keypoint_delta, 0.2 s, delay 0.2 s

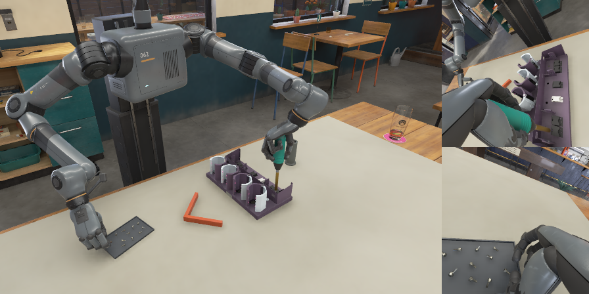R -360 712 640, 21 97 14, 34 6 -94, 5, tips 17 31 108, 25 62 109, 6 44 75, -13 40 67. L 189 543 850, 9 99 -14, 97 -12 -19, 28, tips 17 -25 124, 26 -71 125, 6 -68 124, -14 -43 56. Base. Camera 731, -1 51 86, 100 1 0

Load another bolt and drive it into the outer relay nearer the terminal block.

R505516504499501505502501496t500499500i500500500m500500499r500500499 L499509502486502503515498498t503473491i500515496m499509497r500501501 B500500500
